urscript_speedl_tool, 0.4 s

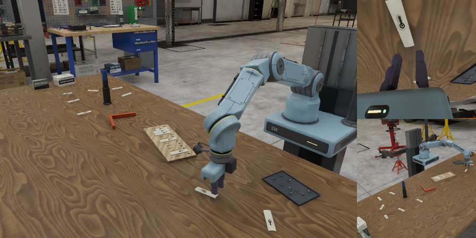R 126 510 681, 3 100 -3, 58 0 81, 28. Base. Camera 551, 0 40 92, 100 0 0

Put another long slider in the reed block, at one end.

speedl(in_tool([0.001, -0.002, 0.029, 0.00, 0.00, 0.00]), a=5)
rq_move(157)
set_base([0.000, 0.000, 0.000])
